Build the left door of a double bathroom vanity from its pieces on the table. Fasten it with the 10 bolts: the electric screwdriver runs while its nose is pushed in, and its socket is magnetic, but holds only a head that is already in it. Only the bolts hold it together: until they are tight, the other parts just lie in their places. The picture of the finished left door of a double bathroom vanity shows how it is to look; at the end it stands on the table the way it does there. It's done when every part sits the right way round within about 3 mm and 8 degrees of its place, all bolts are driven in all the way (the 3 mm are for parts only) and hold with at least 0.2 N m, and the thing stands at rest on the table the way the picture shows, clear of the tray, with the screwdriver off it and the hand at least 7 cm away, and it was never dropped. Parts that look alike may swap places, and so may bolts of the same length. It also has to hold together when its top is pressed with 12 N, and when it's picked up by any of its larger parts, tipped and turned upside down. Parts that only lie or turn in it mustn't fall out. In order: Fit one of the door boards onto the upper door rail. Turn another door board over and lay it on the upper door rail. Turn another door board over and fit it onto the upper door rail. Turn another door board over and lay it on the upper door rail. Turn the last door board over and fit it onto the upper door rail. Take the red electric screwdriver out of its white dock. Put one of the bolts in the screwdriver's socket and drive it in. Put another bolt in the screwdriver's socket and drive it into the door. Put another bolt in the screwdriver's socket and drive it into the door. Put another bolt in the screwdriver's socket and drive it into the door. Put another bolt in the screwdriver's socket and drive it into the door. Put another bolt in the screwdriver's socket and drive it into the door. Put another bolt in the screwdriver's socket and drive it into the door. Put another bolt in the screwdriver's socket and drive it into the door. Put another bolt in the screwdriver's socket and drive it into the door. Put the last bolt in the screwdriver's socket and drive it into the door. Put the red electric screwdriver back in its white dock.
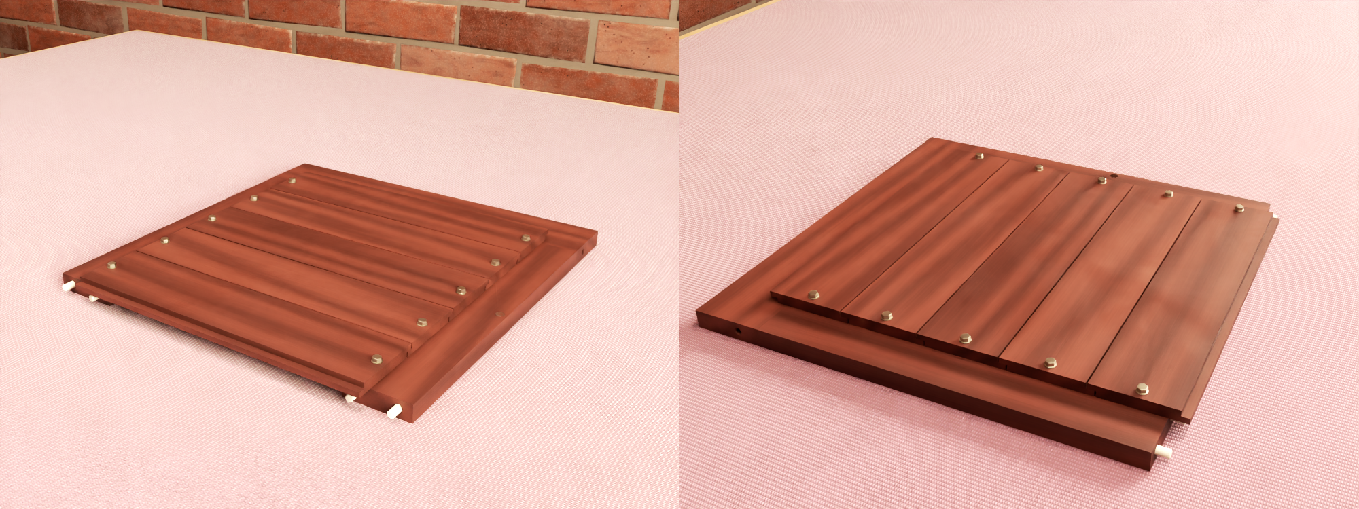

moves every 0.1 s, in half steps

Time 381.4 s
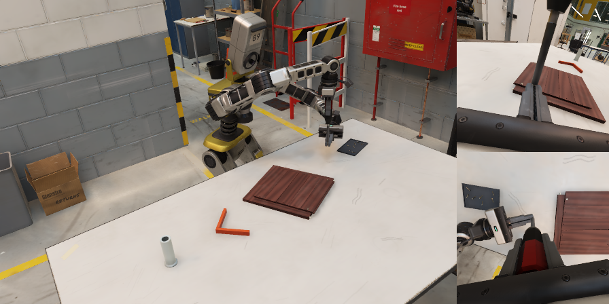C529 R592675635499600500465500406032e522627618 L592714634464515408407500537001e598705756

R499502501
R500494500
R501492499
R500496500
hold
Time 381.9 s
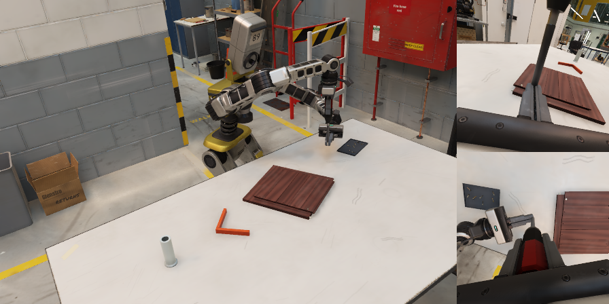C529 R592674635499600500465500406032e522627619 L592713634464514408407500537001e598706755

hold
hold
hold
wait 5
L500500500500500500514
L500500500500500500511
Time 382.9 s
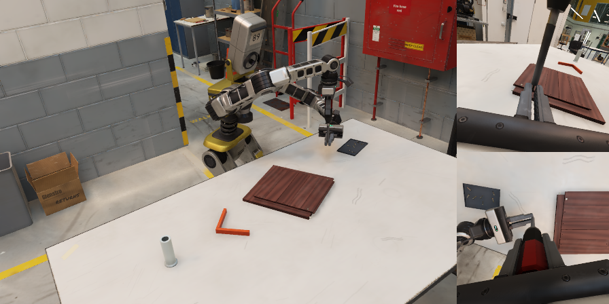C529 R592674635500600500465500406032e522627619 L592713634464514408407500537015e598706756

hold
hold
L499500501
R499496499 L500500506
R496500493 L505500513504500501500
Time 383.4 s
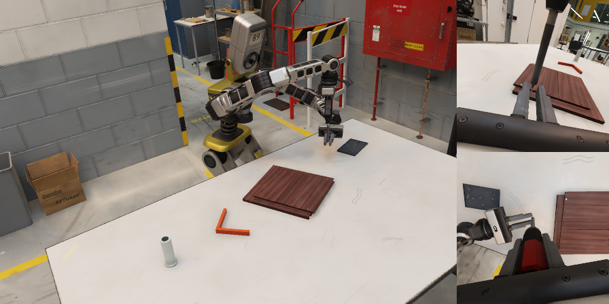C529 R592674634500600500465500406032e522627619 L592713635464514408407500537012e598706756

R488506483e486494486 L512502520511498505500
R478516468 L518504525521496509500
R468526450 L522510529537492516500
R459536439 L528514529549488522500e537414513
R453540430 L532516528554484524500
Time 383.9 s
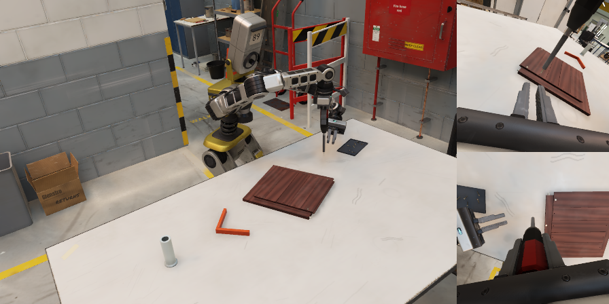C529 R584681622500600500465500406032e515627609 L598716642467538414406477526012e604692761

R453540430 L533518526557480524500
R456542433 L535520528557476524500
R462542441 L535520530557472521500
R471536458 L535522530557468519500
R480530472 L533522529556466517500
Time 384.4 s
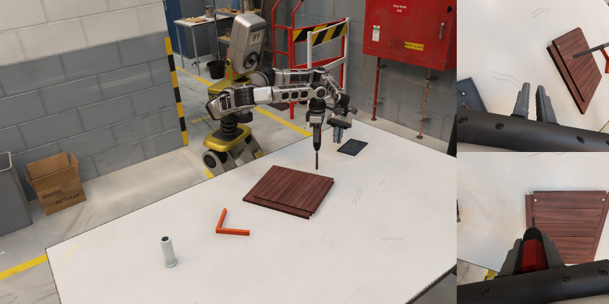C529 R574692607500600500465500406032e503632597 L608721650475573437412455482012e610674756

R491524486 L532522530555462514500
R497518494 L532522530554460510500
R500510500e500498503 L533524529552458506500
L532526530550456503500
L533526532548454499500e499468449
